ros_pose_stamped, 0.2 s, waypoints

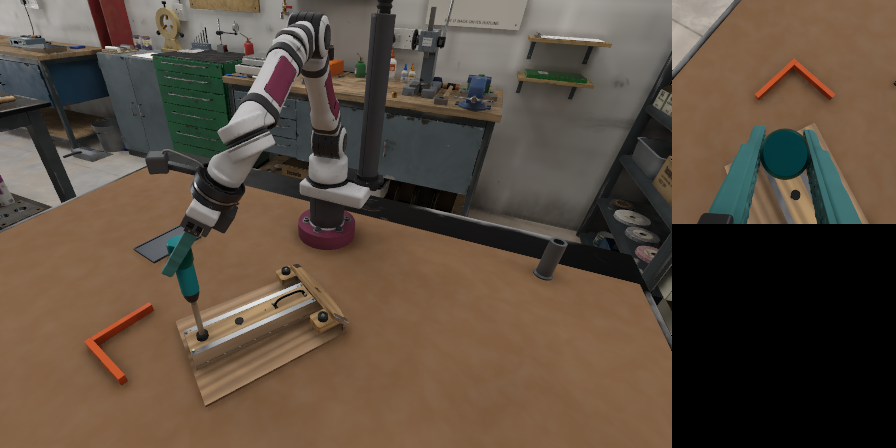R 488 -52 240, 24 -50 -83, -90 -44 0, 34. Camera 785 337 599, -78 -30 -55, -39 92 4
pose: {position: {x: 0.4881, y: -0.0524, z: 0.2403}, orientation: {x: 0.813, y: -0.506, z: 0.244, w: 0.154}}
gripper: {position: 0.0340}

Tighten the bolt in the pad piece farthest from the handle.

pose: {position: {x: 0.4888, y: -0.0531, z: 0.2373}, orientation: {x: 0.811, y: -0.510, z: 0.241, w: 0.153}}
gripper: {position: 0.0250}
